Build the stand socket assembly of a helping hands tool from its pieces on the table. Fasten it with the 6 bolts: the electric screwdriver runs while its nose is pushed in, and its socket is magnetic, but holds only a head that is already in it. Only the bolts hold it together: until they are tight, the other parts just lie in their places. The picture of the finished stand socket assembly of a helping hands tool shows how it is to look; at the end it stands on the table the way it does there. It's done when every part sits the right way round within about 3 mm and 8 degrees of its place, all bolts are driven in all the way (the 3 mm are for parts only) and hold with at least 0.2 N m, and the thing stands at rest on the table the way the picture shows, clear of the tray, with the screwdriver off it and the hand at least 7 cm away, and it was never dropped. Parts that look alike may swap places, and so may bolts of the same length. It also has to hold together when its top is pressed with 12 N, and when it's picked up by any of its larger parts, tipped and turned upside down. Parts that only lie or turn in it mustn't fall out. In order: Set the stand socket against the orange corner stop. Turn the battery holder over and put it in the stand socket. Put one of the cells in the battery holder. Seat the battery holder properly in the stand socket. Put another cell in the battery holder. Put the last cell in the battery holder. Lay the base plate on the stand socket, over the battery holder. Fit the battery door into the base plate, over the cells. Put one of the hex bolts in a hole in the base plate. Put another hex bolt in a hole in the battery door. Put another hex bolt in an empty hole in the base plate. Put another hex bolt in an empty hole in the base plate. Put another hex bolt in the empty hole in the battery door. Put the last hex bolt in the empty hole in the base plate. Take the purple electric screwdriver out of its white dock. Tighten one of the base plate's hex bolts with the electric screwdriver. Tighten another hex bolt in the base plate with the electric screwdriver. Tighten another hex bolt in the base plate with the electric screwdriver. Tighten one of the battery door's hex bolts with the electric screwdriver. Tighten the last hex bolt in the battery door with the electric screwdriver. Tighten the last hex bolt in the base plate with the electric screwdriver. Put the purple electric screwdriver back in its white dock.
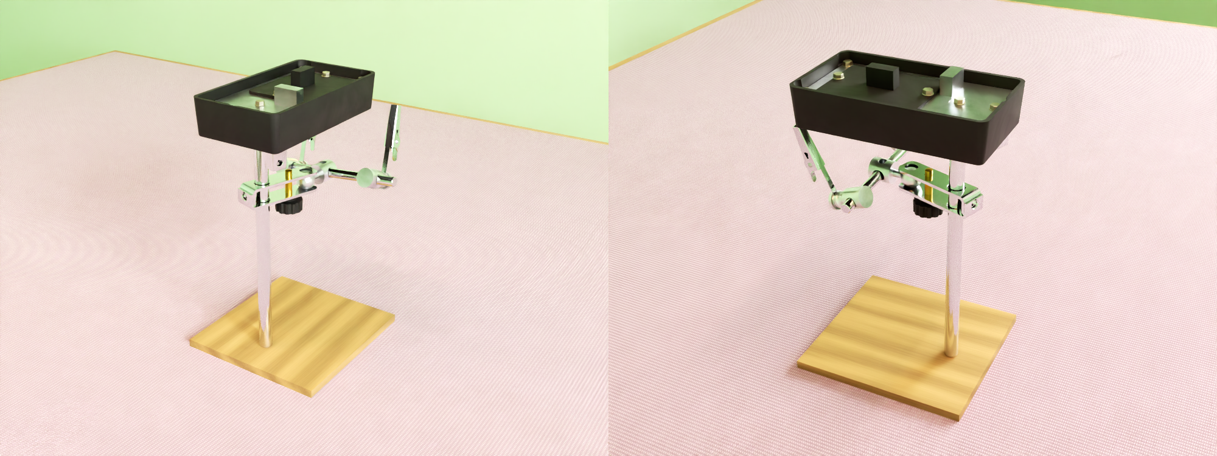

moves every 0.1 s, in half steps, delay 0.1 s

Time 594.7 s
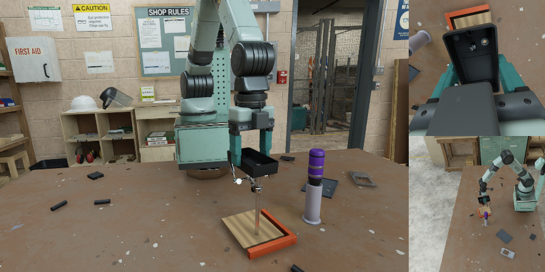C515 R527552373500600501406500465069e511433426

R500510500
R502504499
R504500499
R507498497
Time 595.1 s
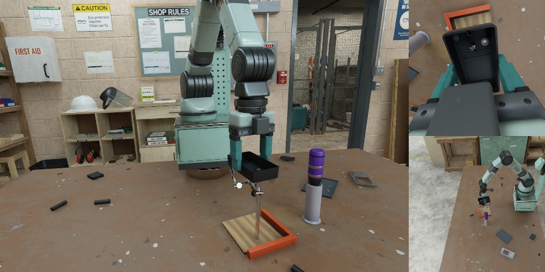C515 R528554373499600501407500464069e512434425

R512498496
R513500494
R507500497499502498500
R505498496
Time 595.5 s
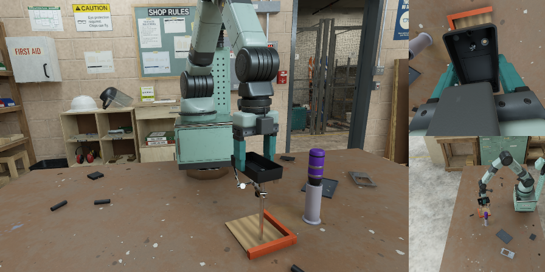C515 R530554373500600501406500465069e513434424

R503500497
hold
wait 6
R502504499499500498519
hold
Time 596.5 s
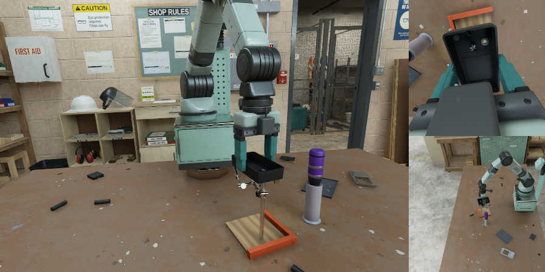C515 R530554372500600501406500465069e513434424

hold
hold
hold
hold
hold
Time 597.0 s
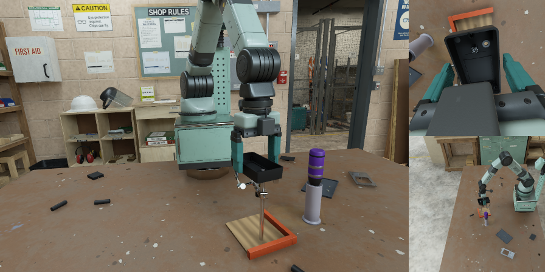C515 R530554372500600501406500465088e513434424

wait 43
R500496500
R501490502
R498480501
R497472500
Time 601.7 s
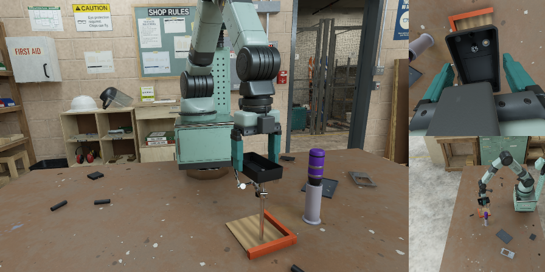C515 R530552372500600501406500465088e512433425

R483466495500502500500
R468464492497506500500
R447470489497508500500
R429480485494510499500
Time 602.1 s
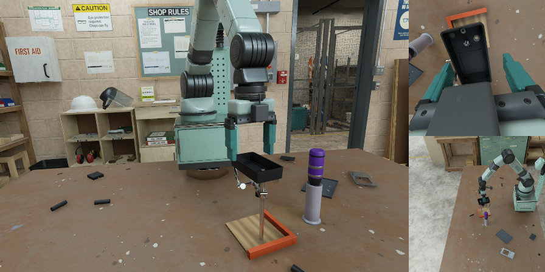C515 R526546371500600499405500467088e510431428

R411490482493512498500
R401496479493514498484
R397500483493514498500
R393500488492514499500
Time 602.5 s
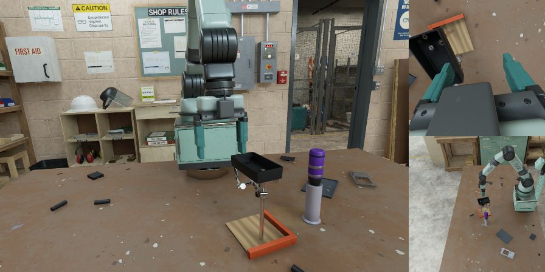C515 R507544367502600495403500476087e502428429

R391500495492516499500
R388500498492516499500
R387500503494514499500
R391500508494514499500
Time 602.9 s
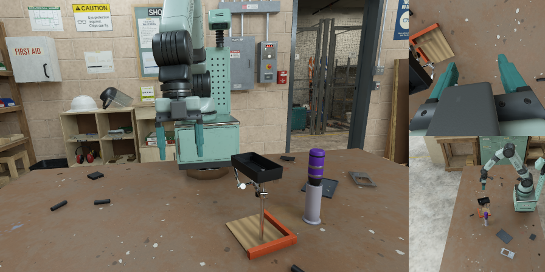C515 R484544366502599489401500487072e491427430

R390502514493516501500
R394504518492516499500
R396502524492514499500
R397502529493514501500
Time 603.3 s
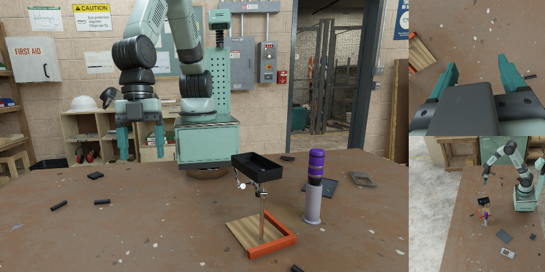C515 R458544370501598483400501499072e478427433

R395502535491516502500
R393502542491516502500
R398502549493516501500
R403506552493514501500
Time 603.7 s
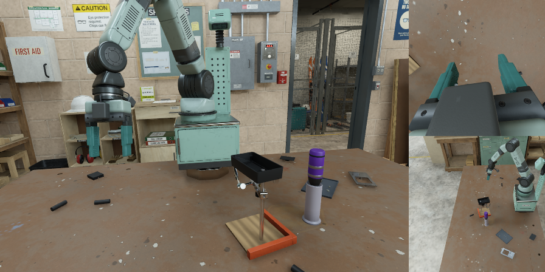C515 R439545377499597477400501508072e470427437

R405512558493514501500
R404516562493516503500
R407520567493516503500
R417524569491516502500
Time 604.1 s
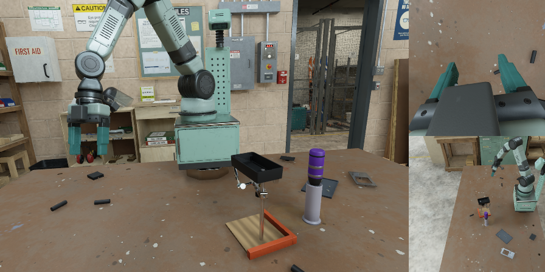C515 R417548391494596472402500521072e455428446

R422524573493514501500
R428522573494514502500
R430526579494514502500
R439534580493514503500
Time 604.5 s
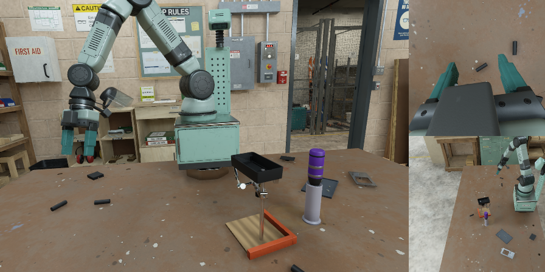C515 R402553406490594468405501531072e443431457

R441540586493514503500
R444542586493514503500
R448540588494514502500
R452540590494514502500
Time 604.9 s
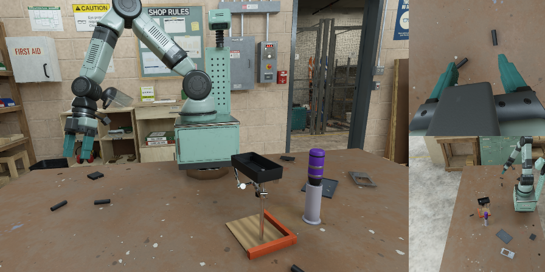C515 R390561424485592464408501540072e431438474

R457544591494514502500
R460548588494514505500
R466552586494514505500
R472556589495514504500
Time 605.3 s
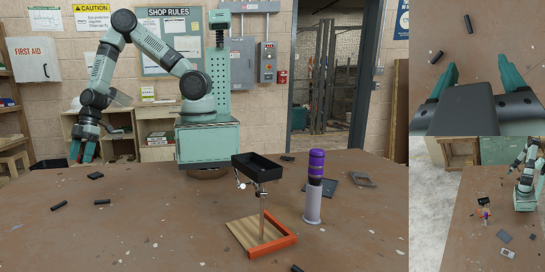C515 R381571443479590462413500549072e423448495

R476556591494512502500
R480556590494512502500
R480554587495512504500
R481552582495512504500
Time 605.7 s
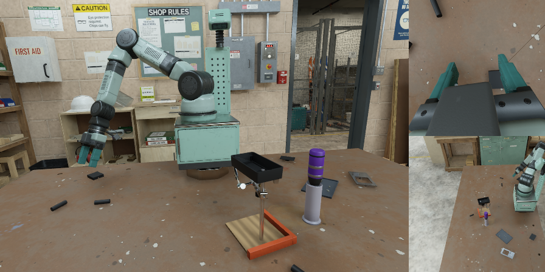C515 R377583462474588461418501557072e421461515

R486544565495510504500
R490538552
R495526529498504501500
R498518514
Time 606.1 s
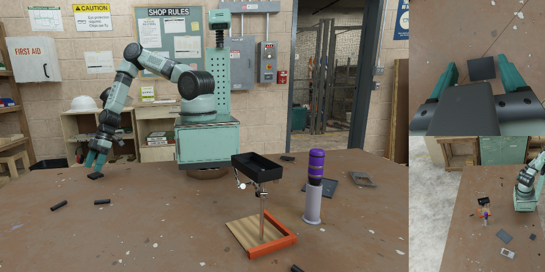C515 R374591473470587460420501561072e423471526

R499510506
hold
hold
hold
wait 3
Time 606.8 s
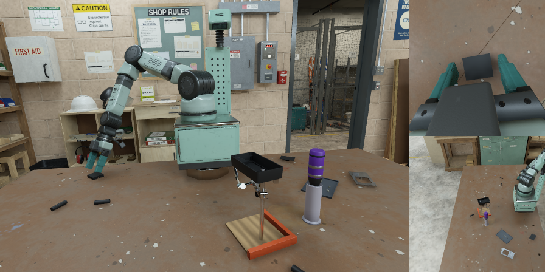C515 R374592473470587460421501561072e423472527

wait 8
R500502500
R500506500
R501510502
R503516500
R501520502
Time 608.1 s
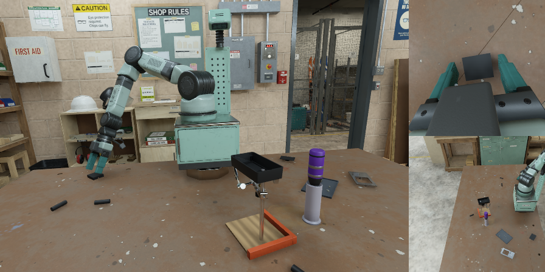C515 R375594474470587460421501561072e422474528

R501520502
R503518500
R502512499
hold
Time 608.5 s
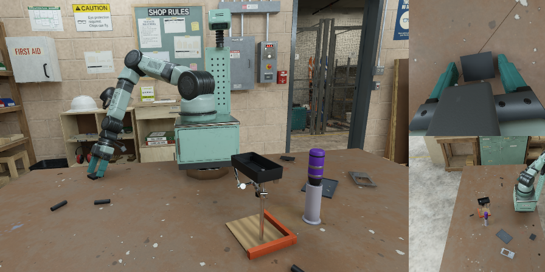C515 R375598474470587460421501561072e421477529

hold
R500500500500500500460
R500500500500500500460
R500500500500500500460
R500500500500500500460
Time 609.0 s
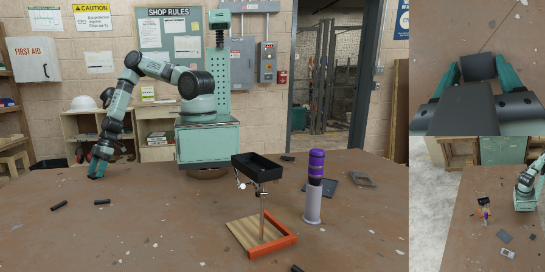C515 R375598474470587460421501561055e421478529

R500500500500500500490
R500500500500500500490
R500500500500500500490
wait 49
R500494500
R500488497500498500500
R500476487499494496500
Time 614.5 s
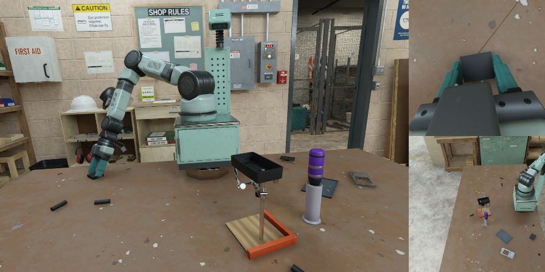C515 R375597473470587460421501561055e422476528

R502464473499488493500
R507452458502478486500
R514446448502470480500e481428400
R521442440507464474500
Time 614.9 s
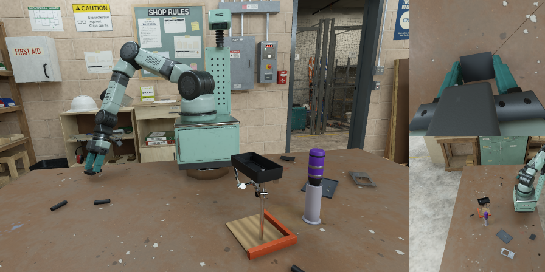C515 R376589467482588457414507551055e420469521

R525442439513460472500
R530448451522456470500
R531458465529458469500
R527468479537460470500
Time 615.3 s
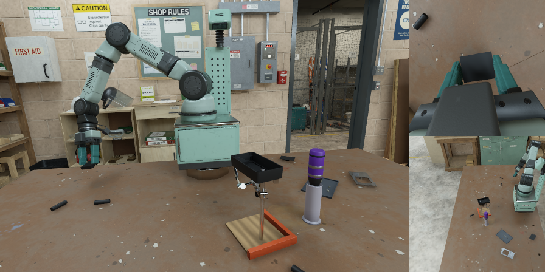C515 R382577455515594469406523524055e417454486

R519480492543462473500
R509494505548464480500
R499506508554466485500
R486516511556470493500
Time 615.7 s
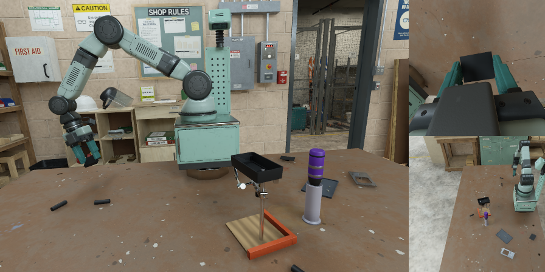C515 R385574455533594507406533508055e417457463

R476526512560472501500
R466532509560474508500
R459536500561476512500
R453542489559478519500
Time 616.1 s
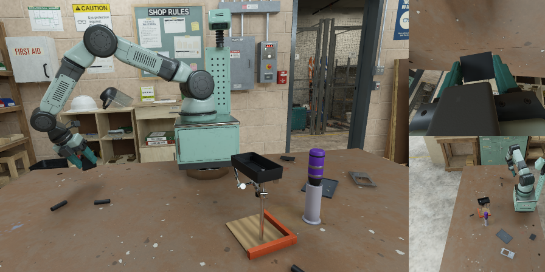C515 R380579456527585546404528504055e417467445

R451546480556478525500
R453548474551480528500
R457546473545482528500
R465542472534486524500
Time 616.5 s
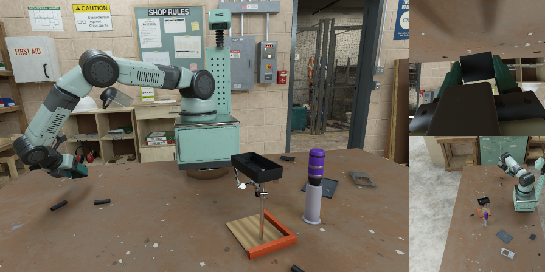C515 R369589451503560580400509497055e422495421

R474536477525490518500
R484526487514494512500
R493516495507496505500
R496508498
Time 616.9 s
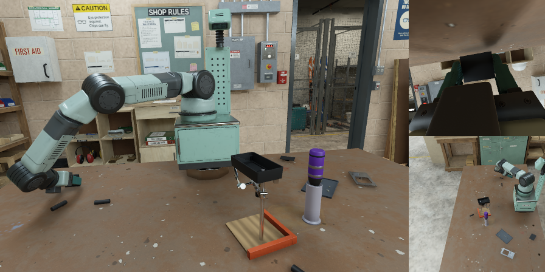C515 R365594448494550587400501493055e425509417

hold
R501502502500500500500
hold
R500500500
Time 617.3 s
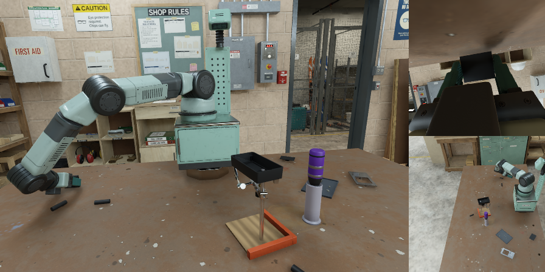C515 R365595448493550587400500492055e425509417

R500502500
R500504500
R500506500
R500506500
R500508500
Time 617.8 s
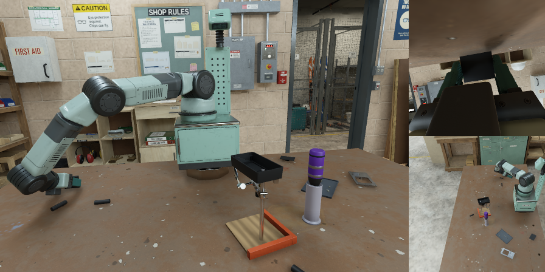C515 R365595448493550587400500492055e425510417

R500506500
R500500500
hold
hold
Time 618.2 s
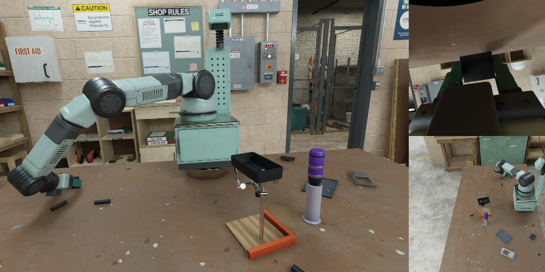C515 R365596448493549587400500492055e425511417

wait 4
R500500500500500500514
R500500500500500500513
hold
hold
